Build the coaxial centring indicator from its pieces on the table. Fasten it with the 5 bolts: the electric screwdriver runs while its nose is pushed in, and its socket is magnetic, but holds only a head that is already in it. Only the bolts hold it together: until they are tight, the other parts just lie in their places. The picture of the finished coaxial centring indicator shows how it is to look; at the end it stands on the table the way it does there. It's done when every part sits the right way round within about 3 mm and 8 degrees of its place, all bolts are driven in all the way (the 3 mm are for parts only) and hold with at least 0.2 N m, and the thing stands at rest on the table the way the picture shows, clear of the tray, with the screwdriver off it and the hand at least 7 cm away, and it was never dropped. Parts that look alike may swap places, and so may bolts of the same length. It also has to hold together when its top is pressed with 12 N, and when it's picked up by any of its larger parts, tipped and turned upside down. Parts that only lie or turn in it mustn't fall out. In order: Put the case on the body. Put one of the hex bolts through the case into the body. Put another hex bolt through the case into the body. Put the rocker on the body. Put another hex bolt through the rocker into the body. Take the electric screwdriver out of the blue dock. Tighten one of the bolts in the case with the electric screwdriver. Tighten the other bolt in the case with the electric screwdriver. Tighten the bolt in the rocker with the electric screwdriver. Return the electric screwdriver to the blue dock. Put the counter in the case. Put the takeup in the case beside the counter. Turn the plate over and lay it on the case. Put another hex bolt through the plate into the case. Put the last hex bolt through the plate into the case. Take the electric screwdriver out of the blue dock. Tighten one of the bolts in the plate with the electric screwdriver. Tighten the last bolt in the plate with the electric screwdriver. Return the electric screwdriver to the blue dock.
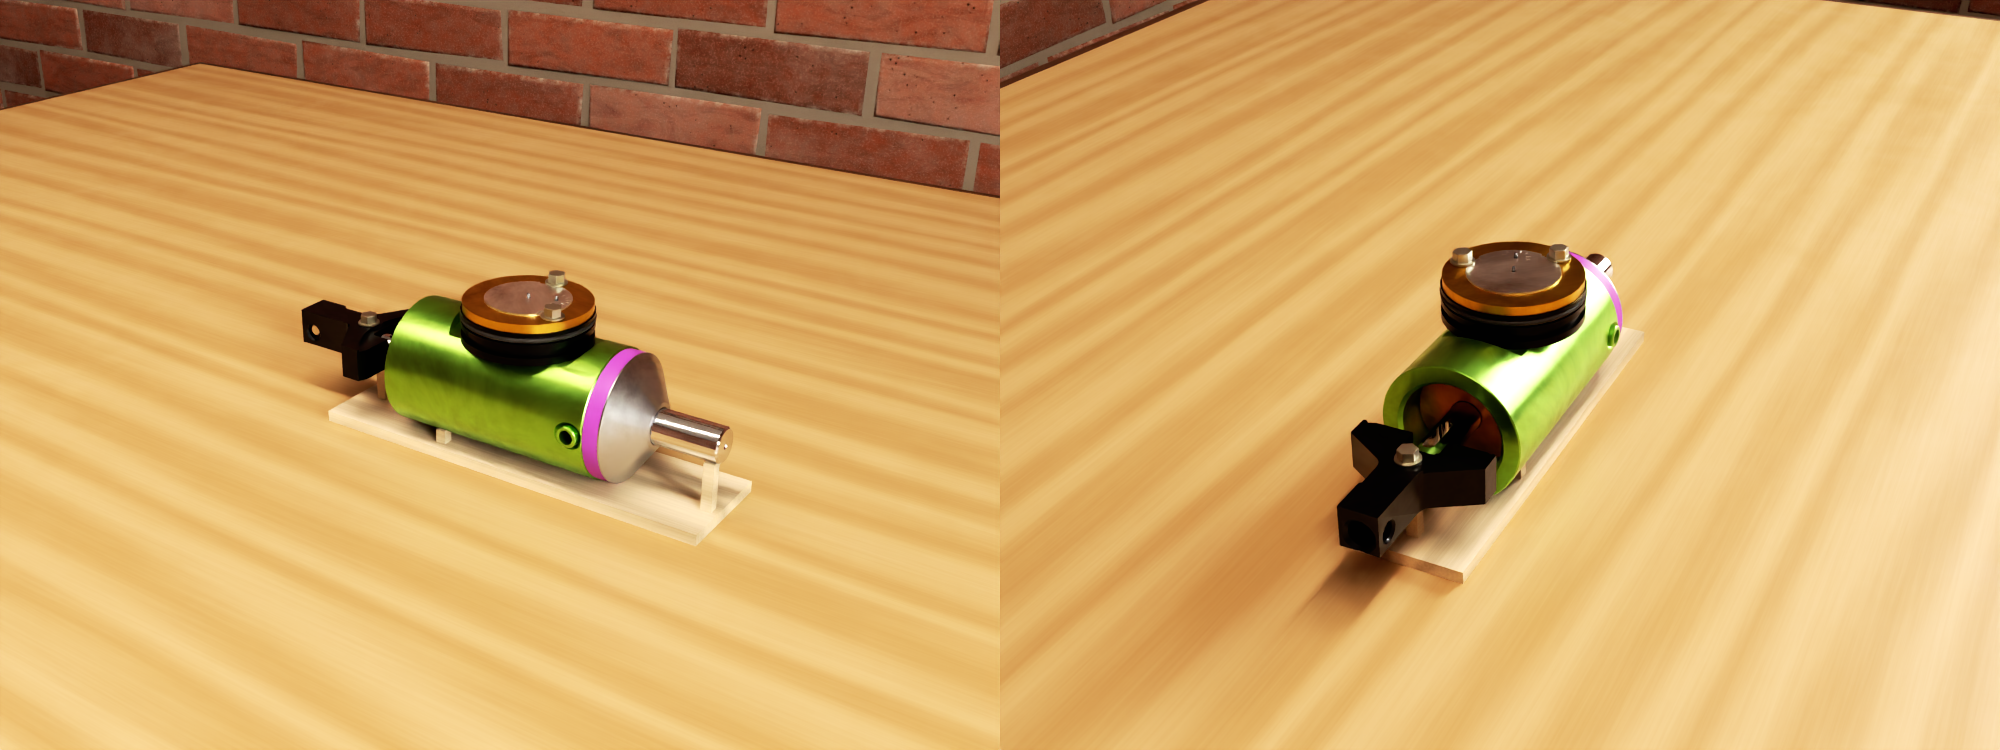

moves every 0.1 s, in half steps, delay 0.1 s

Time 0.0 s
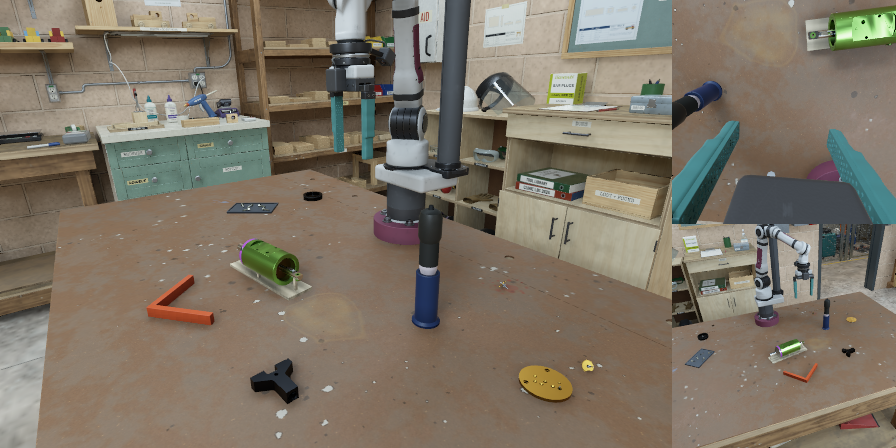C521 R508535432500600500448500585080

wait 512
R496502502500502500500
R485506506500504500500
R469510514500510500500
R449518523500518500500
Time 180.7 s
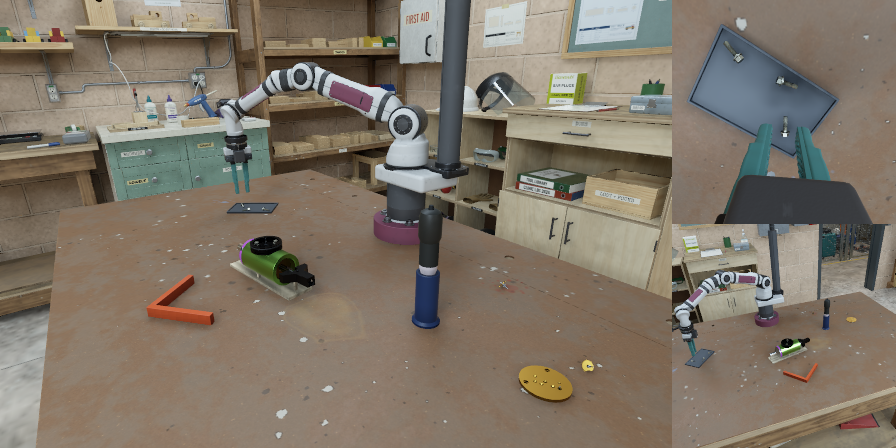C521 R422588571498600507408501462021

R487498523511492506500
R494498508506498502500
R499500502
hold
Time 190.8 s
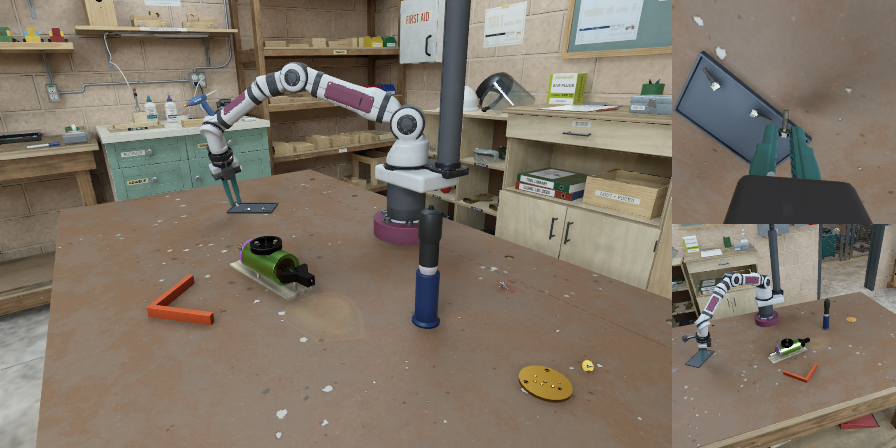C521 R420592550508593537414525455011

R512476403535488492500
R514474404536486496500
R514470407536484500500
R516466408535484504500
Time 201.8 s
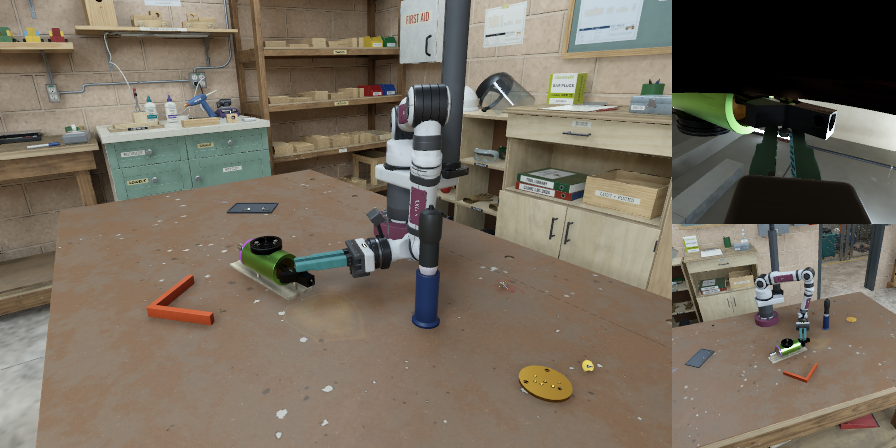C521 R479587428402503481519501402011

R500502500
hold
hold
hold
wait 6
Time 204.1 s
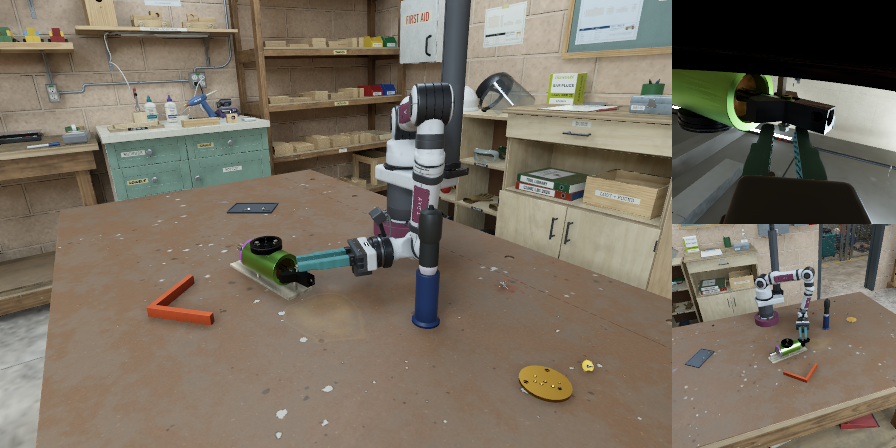C521 R481586428402504480520501402018

R529470502
R520480503
R510490503
R503496500
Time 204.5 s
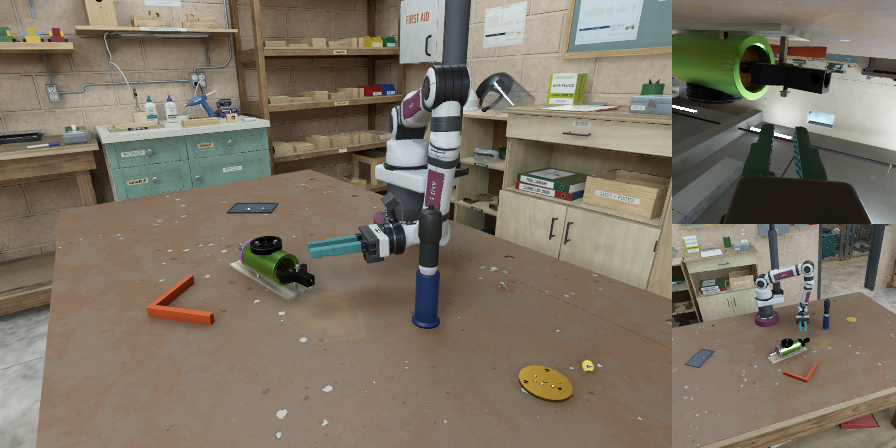C521 R486579429402504480520501402018

hold
hold
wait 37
R500500500500500500540
R501494498500500497540
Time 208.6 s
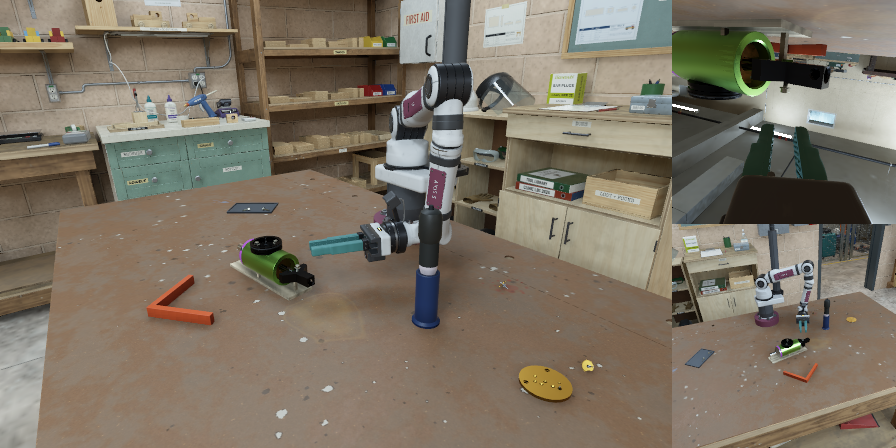C521 R487579429402503480520501402018

R504484498497502495540
R509472492493506489540
R513460487492508484529
R518452484489508479500
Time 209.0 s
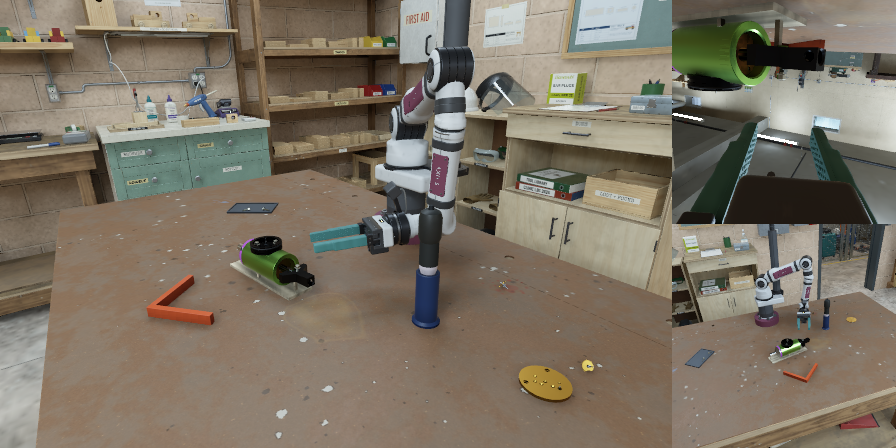C521 R488574428402509483517496401055

R522446482485510473500
R526442480485514470500
R530442478485516468500
R536442477484516462500
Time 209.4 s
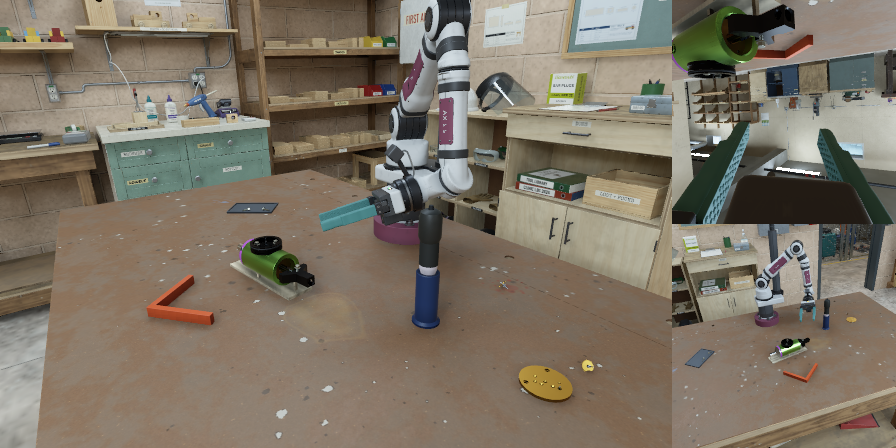C521 R493562424405528490506484401062

R541444474483518456500
R547448469483520454500
R554452466483520451500
R560462463483520446500
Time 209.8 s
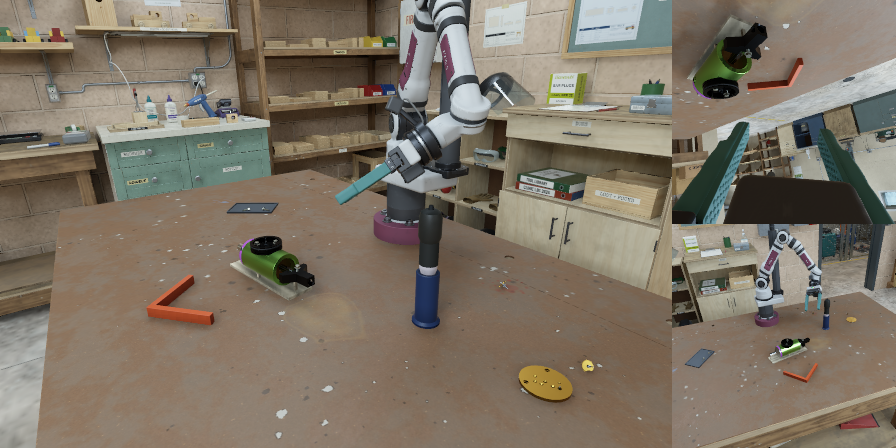C521 R503550418418558497485474405062

R562474462485520445500
R564484464486520443500
R567492463490520441500
R570500463493520441500
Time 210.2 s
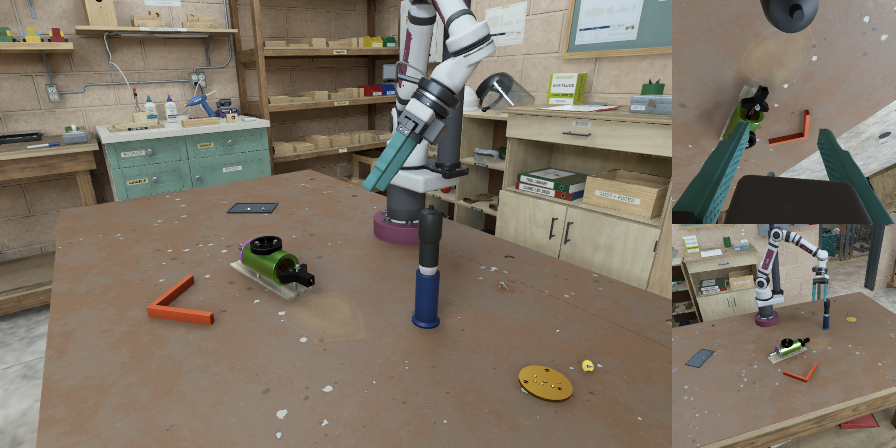C521 R517545410449586499460476412062

R570510463494520442500
R566518465495518448500
R556520470495514455500
R542520479497510468500
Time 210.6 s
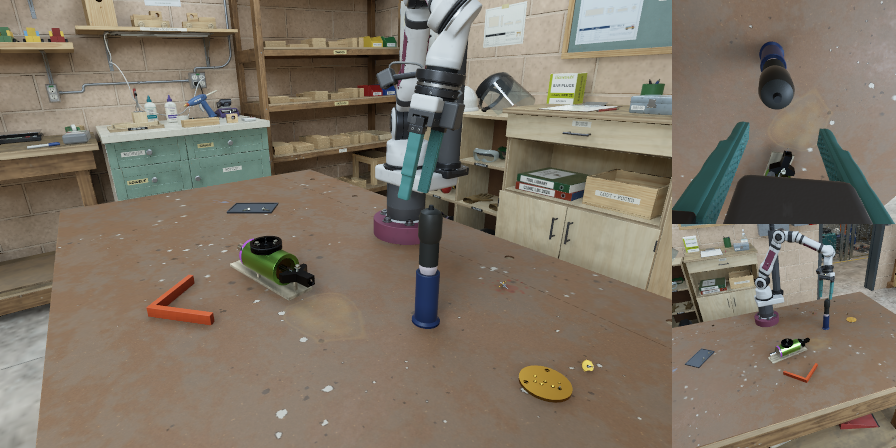C521 R532547403486599501442492419062

R526516490499508479500
R512512497501504488500
hold
hold
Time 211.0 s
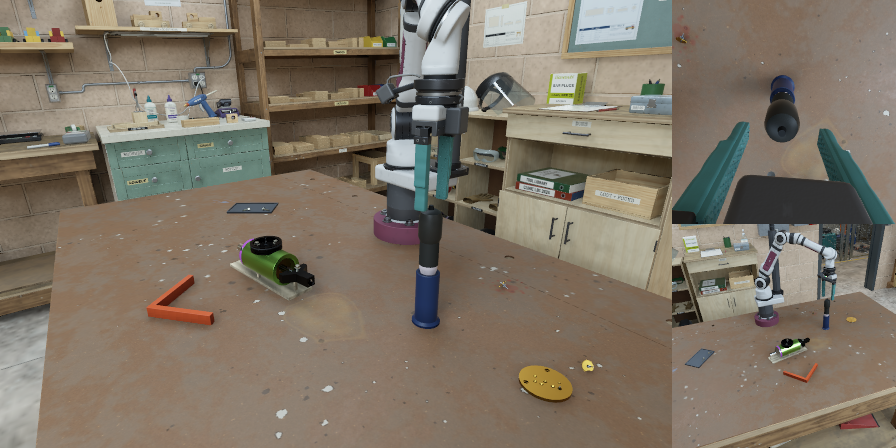C521 R537549400499600501438500421062

hold
hold
R500500500
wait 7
R500502500
R499514502
R500528503
R500542503
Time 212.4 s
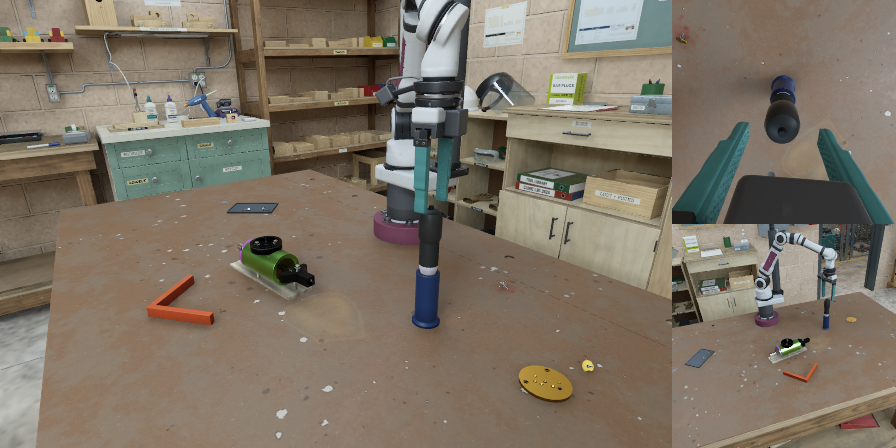C521 R537550401499600501438500421062

R502550501
R500546500
R500538500
R500528500
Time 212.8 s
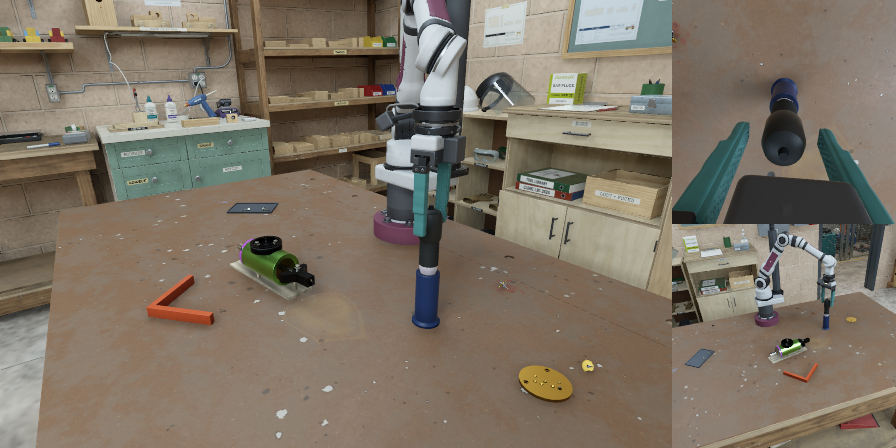C521 R537560401499600501438500421062

R500518500
R500510500
hold
hold
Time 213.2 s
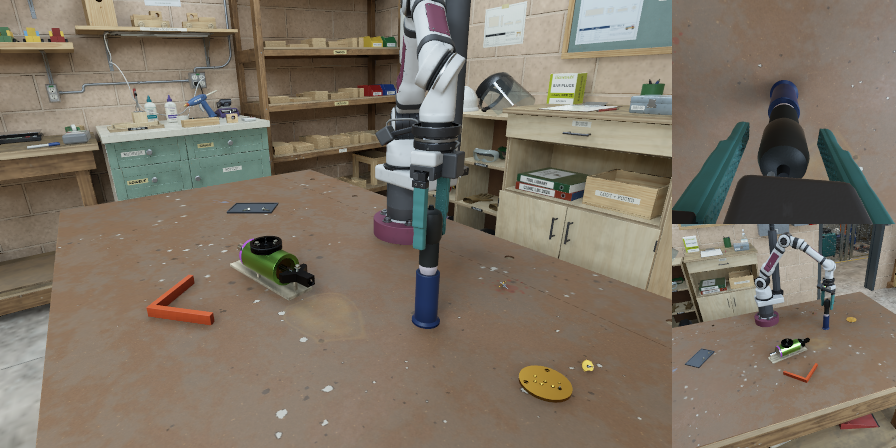C521 R537565401499600501438500421062

R500498500498500499460
R500500500498500499460
R500500500500500500460
R500500500502500501460
